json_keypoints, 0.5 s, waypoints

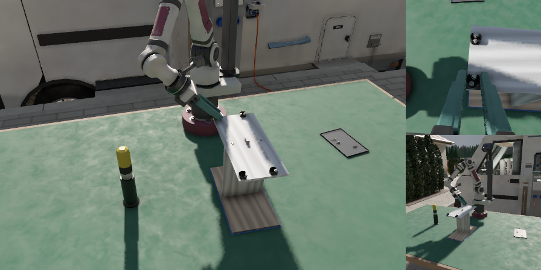R 270 -39 214, 5 71 -71, 100 -9 -2, 19. Camera 1079 -308 745, -78 22 -58, 27 96 0
{"arm": {"points": [264.5, -123.8, 298.3, 250.3, -37.3, 214.0, 289.6, -40.7, 213.2]}}

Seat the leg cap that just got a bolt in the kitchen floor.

{"arm": {"points": [264.5, -123.8, 304.3, 251.5, -37.4, 220.0, 288.5, -40.6, 219.2]}}
